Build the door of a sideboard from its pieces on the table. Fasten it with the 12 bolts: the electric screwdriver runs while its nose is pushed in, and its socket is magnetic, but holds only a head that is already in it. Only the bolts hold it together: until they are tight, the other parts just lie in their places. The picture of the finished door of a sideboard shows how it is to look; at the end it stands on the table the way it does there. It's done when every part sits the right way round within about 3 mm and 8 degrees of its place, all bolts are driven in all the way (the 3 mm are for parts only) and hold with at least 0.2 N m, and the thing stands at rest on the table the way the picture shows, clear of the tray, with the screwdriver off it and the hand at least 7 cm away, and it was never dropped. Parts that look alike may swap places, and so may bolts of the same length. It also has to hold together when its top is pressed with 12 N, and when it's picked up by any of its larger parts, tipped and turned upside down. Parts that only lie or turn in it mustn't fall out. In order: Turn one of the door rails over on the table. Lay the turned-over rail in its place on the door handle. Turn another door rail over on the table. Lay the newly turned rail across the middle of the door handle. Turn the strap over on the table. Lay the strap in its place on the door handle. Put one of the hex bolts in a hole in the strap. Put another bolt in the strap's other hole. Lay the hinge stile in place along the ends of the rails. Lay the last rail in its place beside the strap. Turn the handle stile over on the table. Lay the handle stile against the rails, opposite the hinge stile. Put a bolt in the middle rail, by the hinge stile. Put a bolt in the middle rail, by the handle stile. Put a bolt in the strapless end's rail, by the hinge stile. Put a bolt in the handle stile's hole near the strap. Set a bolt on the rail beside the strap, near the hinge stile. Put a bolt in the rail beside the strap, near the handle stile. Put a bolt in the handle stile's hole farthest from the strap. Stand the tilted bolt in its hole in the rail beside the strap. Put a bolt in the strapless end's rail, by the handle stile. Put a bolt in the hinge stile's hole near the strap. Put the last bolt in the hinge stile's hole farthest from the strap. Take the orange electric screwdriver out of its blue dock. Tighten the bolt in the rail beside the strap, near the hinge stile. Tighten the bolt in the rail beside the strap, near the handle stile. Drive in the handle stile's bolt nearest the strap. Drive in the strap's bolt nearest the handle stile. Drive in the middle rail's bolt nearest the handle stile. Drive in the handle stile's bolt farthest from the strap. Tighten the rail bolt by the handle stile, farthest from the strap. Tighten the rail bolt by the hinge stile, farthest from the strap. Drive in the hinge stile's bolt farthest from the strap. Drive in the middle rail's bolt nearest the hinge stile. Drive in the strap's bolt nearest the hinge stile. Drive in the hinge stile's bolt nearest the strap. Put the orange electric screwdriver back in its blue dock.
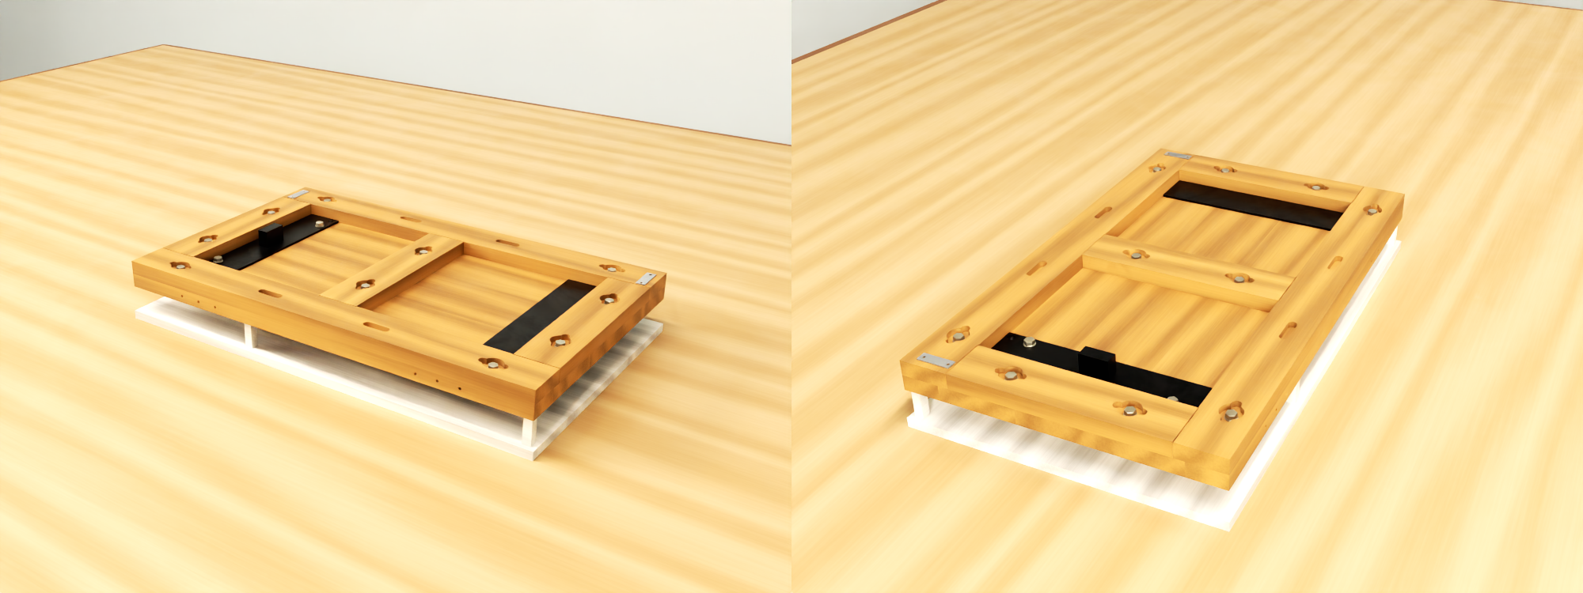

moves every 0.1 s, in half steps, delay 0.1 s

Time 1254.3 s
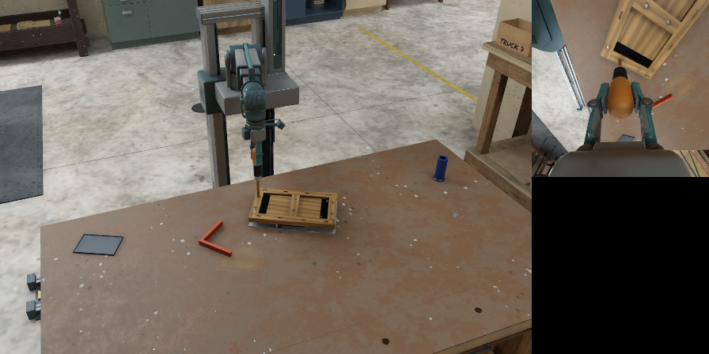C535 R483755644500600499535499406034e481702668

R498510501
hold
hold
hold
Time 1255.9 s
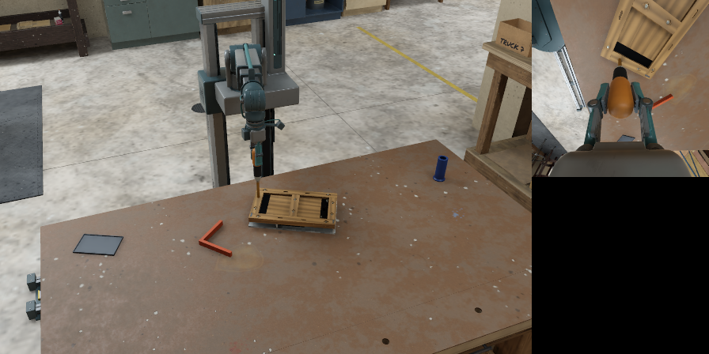C535 R483755644500600499535499406034e481702668

hold
R500510500
hold
hold
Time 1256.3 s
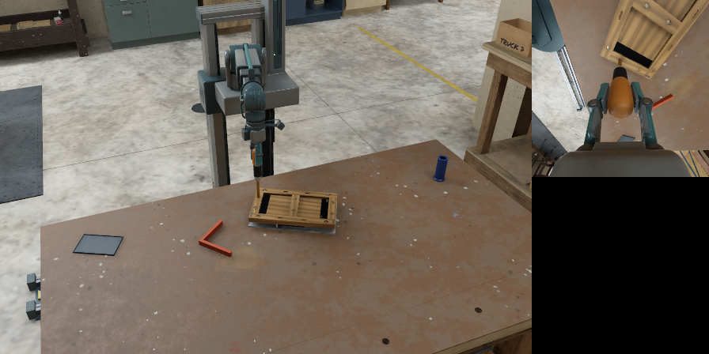C535 R483756644500600499535499406034e481703668

R499510498
hold
hold
hold
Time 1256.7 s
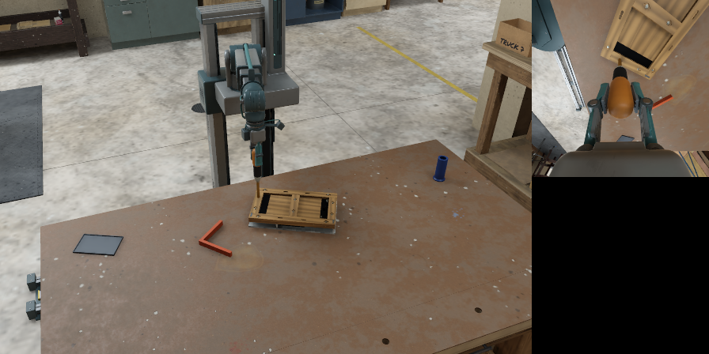C535 R483756644500600499536499407034e480703668

hold
hold
hold
hold
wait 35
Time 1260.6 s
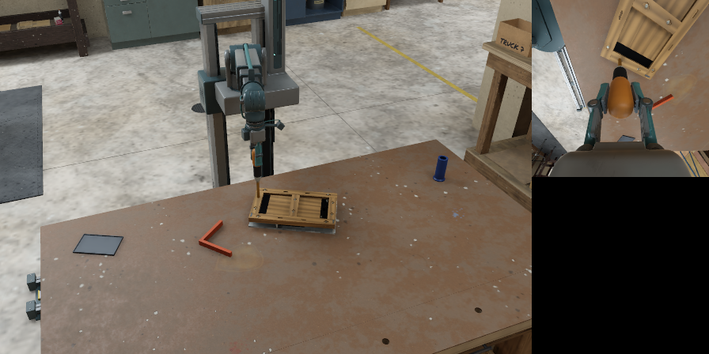C535 R483756644500600499535499406034e480703668

hold
hold
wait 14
R500504500
R502480499
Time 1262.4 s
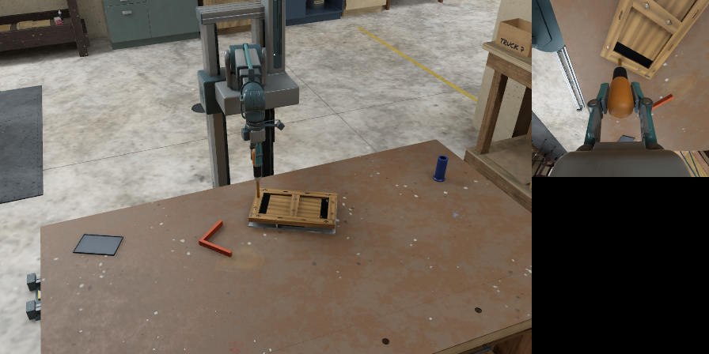C535 R483756644500600499535499406034e480703668

R504456502
R508454509
R512466521
R520490536
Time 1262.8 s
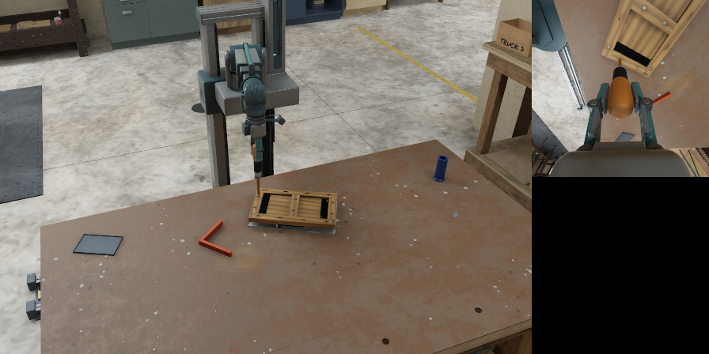C535 R484749645500600499535499406034e481697669

R528504545
R531506549498500501500
R526502546
R517500530
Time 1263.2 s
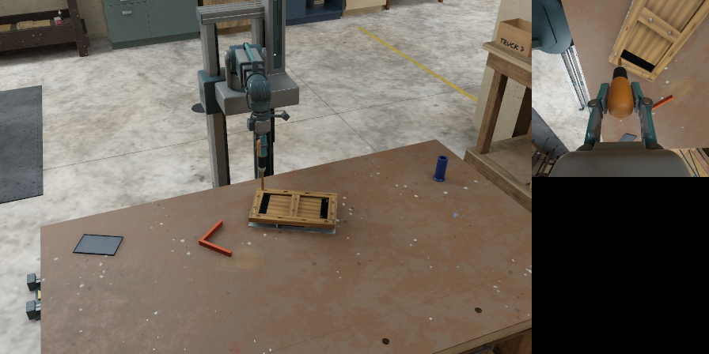C535 R488750652499600498535499406034e484698675

R507498515
hold
hold
hold
hold
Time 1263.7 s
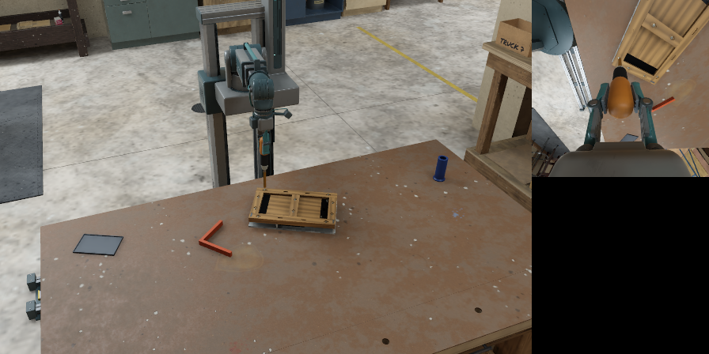C535 R489750654499600498535499406034e486698679

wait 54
R500500500
R498506501
R498510501502500499500
R498512501
R500510500
R500508500
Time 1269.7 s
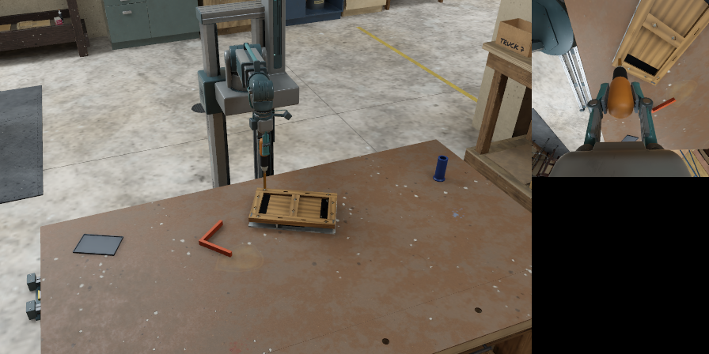C535 R489752655499600499535499406034e486699679

R498506501
R498506501
R498506501
R500508500
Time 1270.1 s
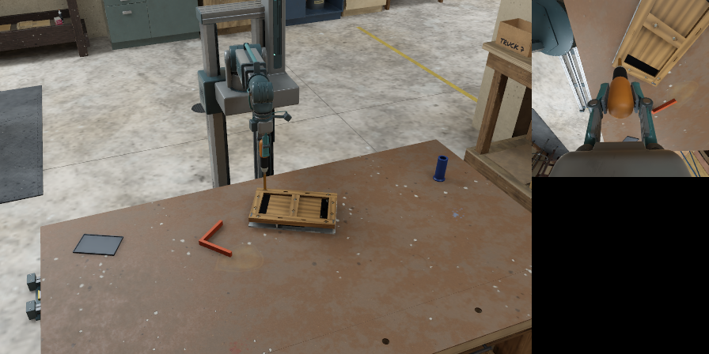C535 R489753655500600499535499406034e486700679

R500510500
R500512500
R500514500
hold
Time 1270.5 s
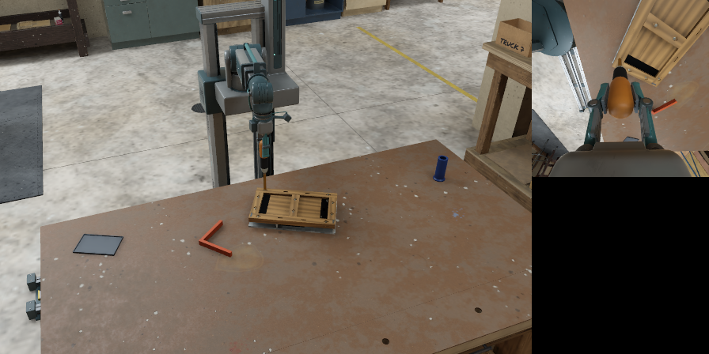C535 R489754655500600499535499406034e486701679

hold
hold
hold
hold
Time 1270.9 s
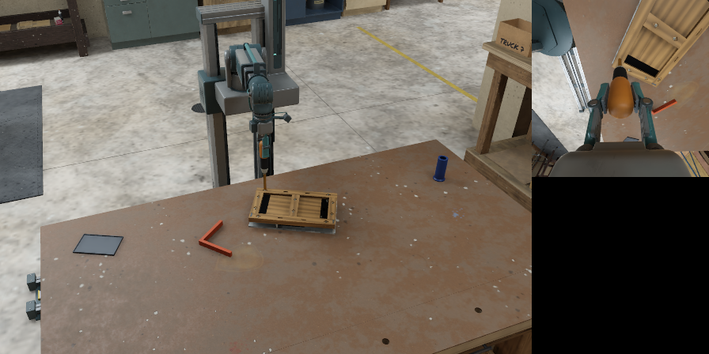C535 R489754655500600499535499406034e486702679

R499508498
R499508498
hold
R500508500
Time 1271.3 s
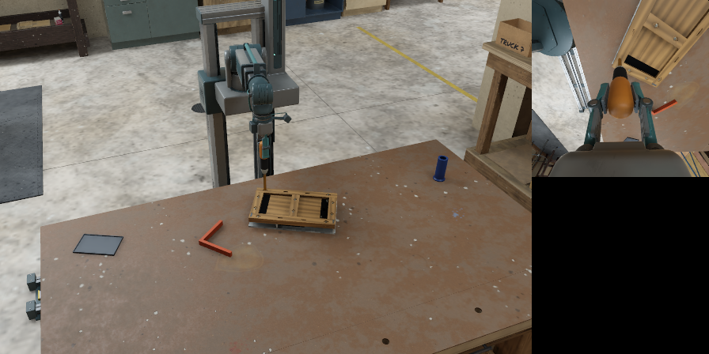C535 R489755655500600499535499406034e485702679

hold
hold
hold
hold
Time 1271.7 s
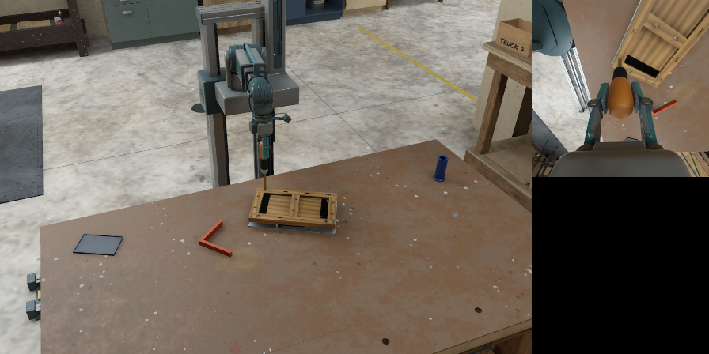C535 R489755655500600499535499406034e486702679

R500508500
hold
hold
hold
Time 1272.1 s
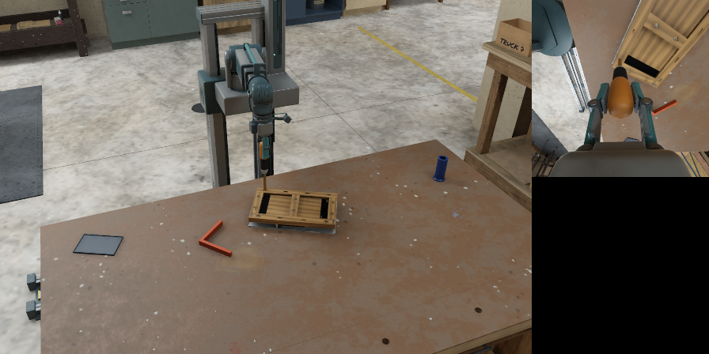C535 R489755655500600499535499406034e486702679

hold
R502508499
hold
hold
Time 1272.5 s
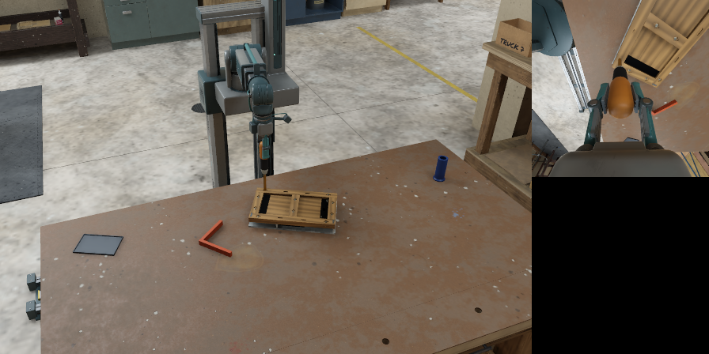C535 R489755655500600499535499406034e486702679

hold
hold
hold
R499508498
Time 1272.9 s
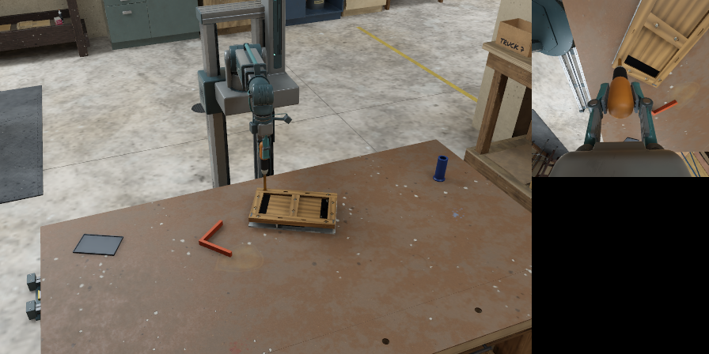C535 R489755654500600499535499406034e486702679

hold
R500508500
hold
hold
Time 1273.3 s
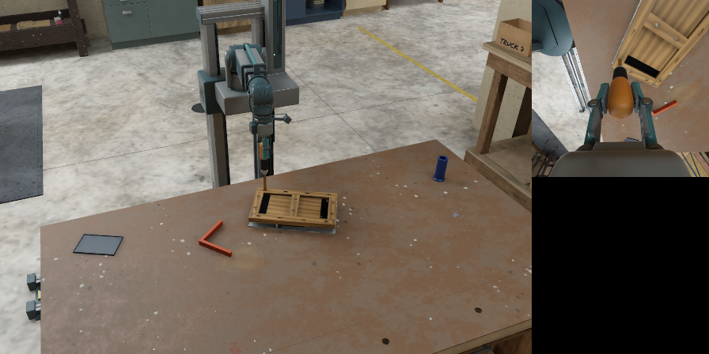C535 R489755654500600499535499406034e486702679

R500508500
hold
hold
R500508500
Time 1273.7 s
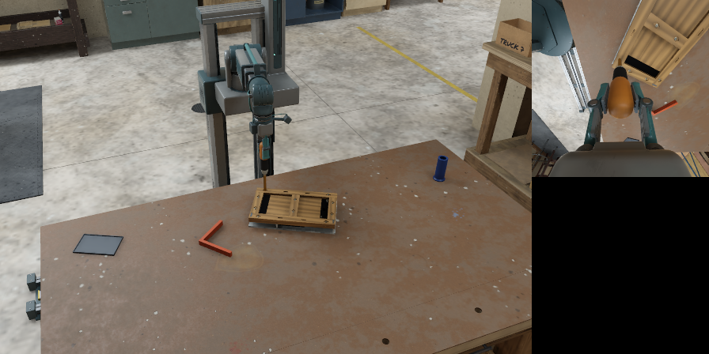C535 R489755654500600499535499406034e486702679

hold
hold
hold
hold
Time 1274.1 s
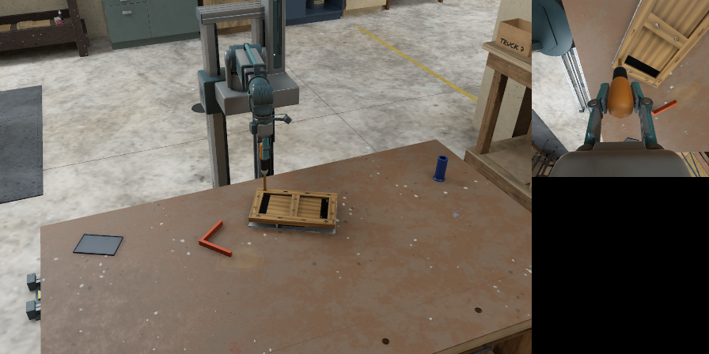C535 R489756655500600499535499406034e486703679

hold
hold
R500508500
hold
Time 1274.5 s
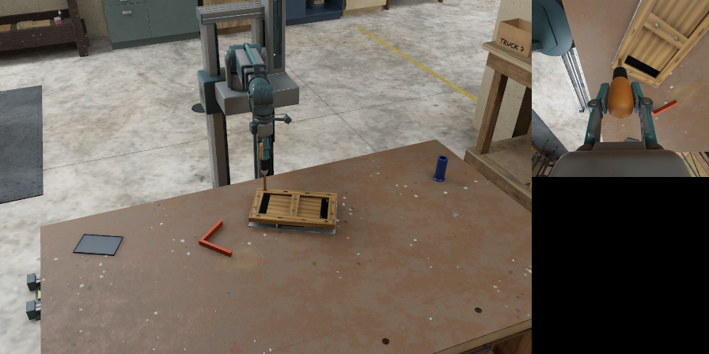C535 R489756655500600499535499406034e486703679

hold
hold
hold
hold
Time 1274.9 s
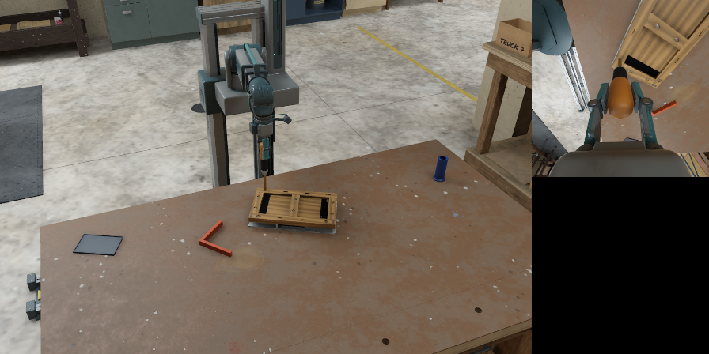C535 R489756655500600499535499406034e486703679

hold
hold
hold
hold
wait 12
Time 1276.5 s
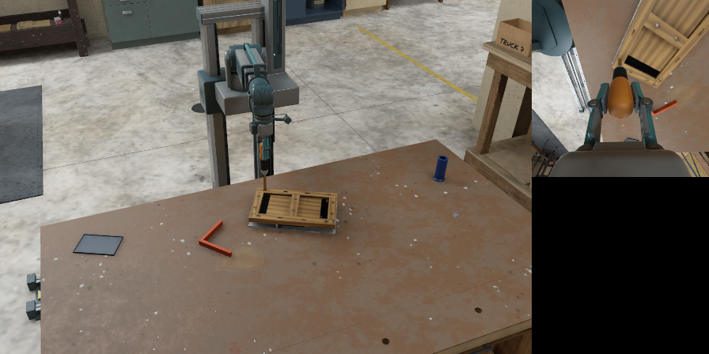C535 R489756655500600499535499406034e486703679

R500500500
R500476500
R503456497
R510456494
R524470488
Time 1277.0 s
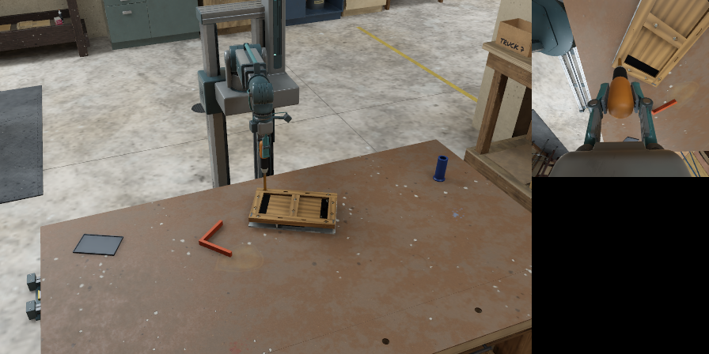C535 R489753654500600499535499406034e486700679

R542490475
R560500462
R579500454
R592498448
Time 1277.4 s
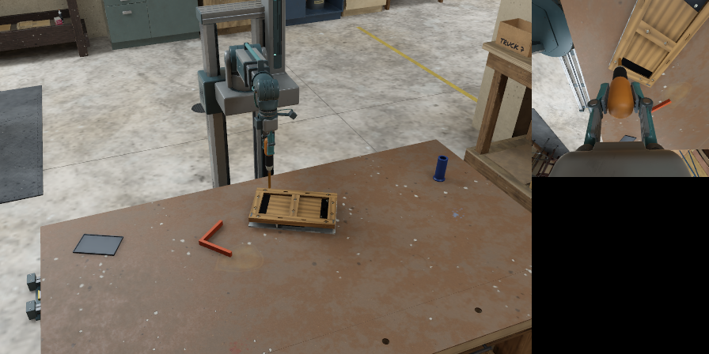C535 R497750650499600499535499406034e494697673

R598498446
R592500448
R576502459
R553502470
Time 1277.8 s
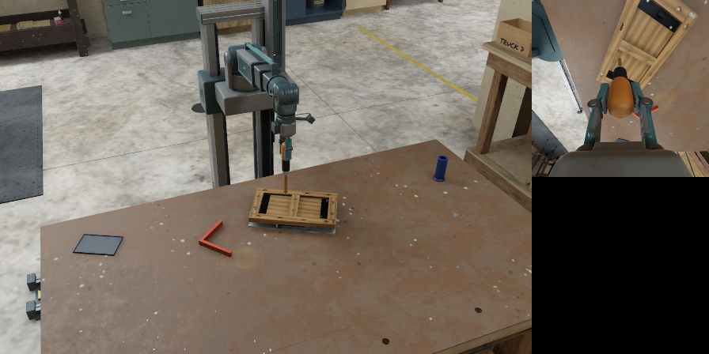C535 R513750641499600499535499406034e507697664

R530500485
R513498494
hold
R500498500498500501500
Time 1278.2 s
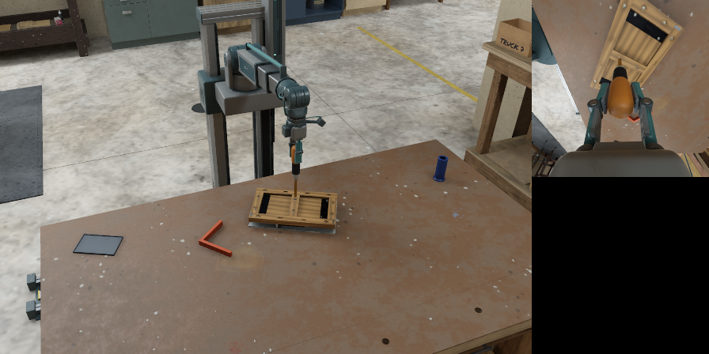C535 R518750638500600499535499406034e511697662

R500498500
hold
hold
hold
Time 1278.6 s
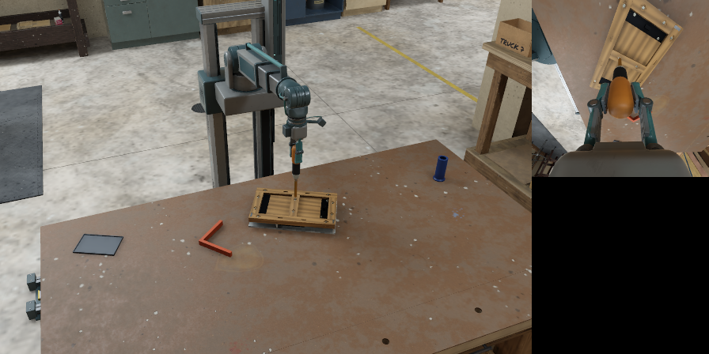C535 R518750638499600498535499406034e511697662

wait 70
R498502501
R497508503502500499500
R497512503
R498512501
R500510500
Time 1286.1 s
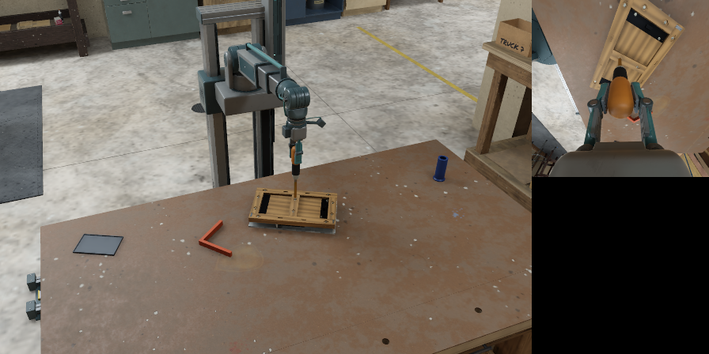C535 R518751639499600499534499406034e510698662

R500508500
R499506498
R499506498
R497508500
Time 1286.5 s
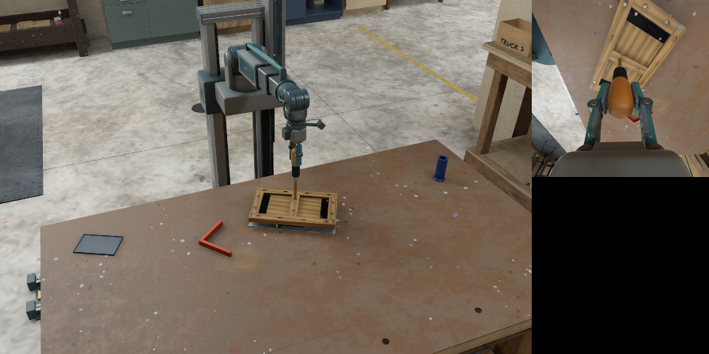C535 R518753638500600499535499406034e510700662

R499512498
R500514500
R500516500
hold
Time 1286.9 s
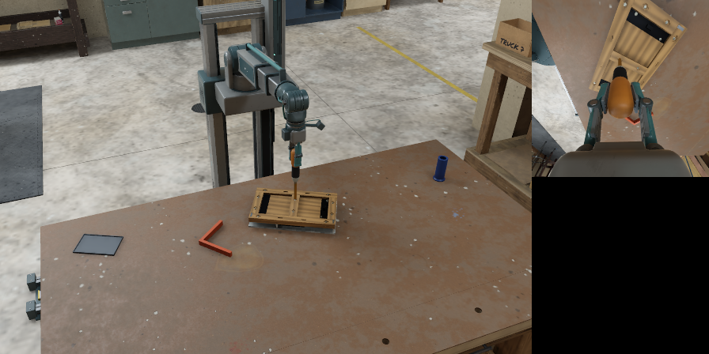C535 R517754638500600499535499406034e510701662

R498512501
hold
hold
hold
